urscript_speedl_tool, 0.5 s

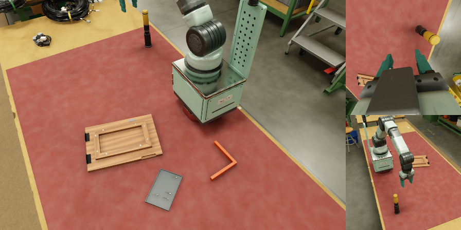R -236 639 1308, 0 100 0, 72 0 70, 62. Camera 1690, -1 76 65, 100 1 0

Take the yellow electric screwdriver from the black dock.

speedl(in_tool([0.001, 0.182, 0.037, 0.00, 0.01, -0.13]), a=5)
rq_move(86)
